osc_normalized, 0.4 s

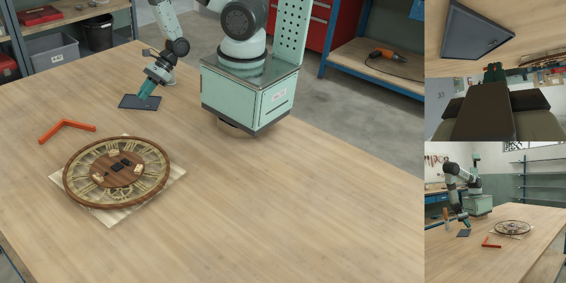R 199 -323 57, 75 -6 -65, 8 100 0, 6. Camera 889 698 791, -57 -54 -62, -70 71 2

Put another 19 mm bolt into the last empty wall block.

[0.452, 0.177, 0.072, -0.011, 0.291, 0.301, 1.00]
